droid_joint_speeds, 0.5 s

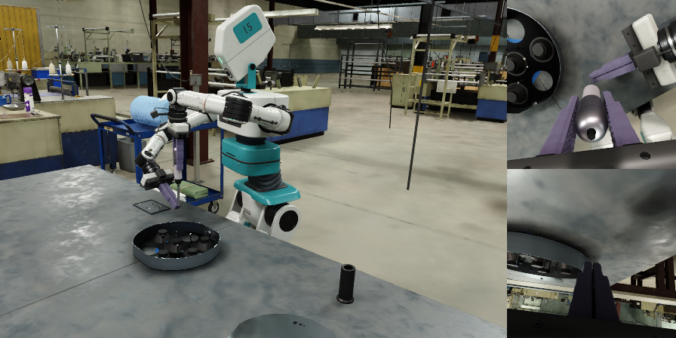R joints 61 26 -83 83 -60 52 -74, 417 84 836, -24 80 -55, -96 -29 0, 2. L joints 105 31 -92 107 -76 92 70, 411 98 1001, 1 0 -100, -9 -100 0, 36. Torso joints 347. Base. Camera 932 1531 1409, -49 -83 -27, -86 50 3

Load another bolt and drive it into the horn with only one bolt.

[0.00, 0.00, 0.00, 0.00, -0.01, 0.00, 0.01, 0.83, 0.00, 0.00, 0.00, 0.00, 0.00, 0.00, 0.00, 1.00, 0.000, 0.000, 0.000, 0.000]
